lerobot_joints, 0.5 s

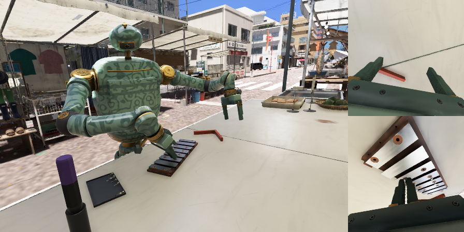R joints 73 24 -66 82 109 -86 -22, 554 -22 40, -5 54 -84, -100 -9 0, 6. L joints 49 67 -29 109 107 -114 -35, 504 412 103, 21 0 -98, 96 -18 20, 105. Torso joints 224. Base. Camera 1112 -370 374, -81 53 -25, 56 83 -5
{"right_j1.pos": 72.7, "right_j2.pos": 23.8, "right_j3.pos": -66.0, "right_j4.pos": 82.5, "right_j5.pos": 109.2, "right_j6.pos": -85.7, "right_j7.pos": -21.5, "right_grip.pos": 6, "left_j1.pos": 48.6, "left_j2.pos": 67.2, "left_j3.pos": -29.0, "left_j4.pos": 108.6, "left_j5.pos": 106.6, "left_j6.pos": -113.7, "left_j7.pos": -34.5, "left_grip.pos": 95, "t1.pos": 224.1, "forward.pos": 0.0, "left.pos": 0.0, "turn_left.pos": 0.0}

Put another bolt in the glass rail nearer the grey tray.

{"right_j1.pos": 72.2, "right_j2.pos": 23.6, "right_j3.pos": -66.0, "right_j4.pos": 82.0, "right_j5.pos": 108.8, "right_j6.pos": -85.3, "right_j7.pos": -22.1, "right_grip.pos": 0, "left_j1.pos": 48.6, "left_j2.pos": 67.2, "left_j3.pos": -29.0, "left_j4.pos": 108.6, "left_j5.pos": 106.6, "left_j6.pos": -113.7, "left_j7.pos": -34.5, "left_grip.pos": 95, "t1.pos": 224.2, "forward.pos": 0.0, "left.pos": 0.0, "turn_left.pos": 0.0}
